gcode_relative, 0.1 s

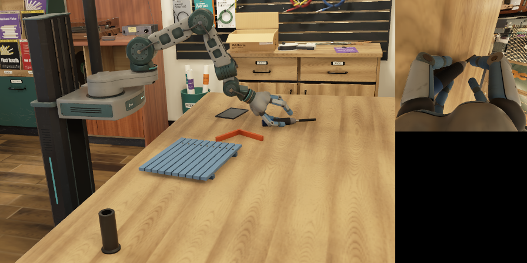R 745 250 800, 79 28 -55, 61 -53 60, 59, tips 0 -40 157, 39 0 157, 0 39 157, -39 0 157. Base. Camera 994 -1666 1400, -30 90 -32, 95 30 -5

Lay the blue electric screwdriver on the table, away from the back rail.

G91 G1 X-0.2 Y0.1 Z4.7 A0.0 B0.0 C0.0 S66.7
M100 (thumb) 0.0 -1.5 0.0
M100 (middle) 0.0 0.9 0.1
M100 (ring) -1.3 0.0 0.1
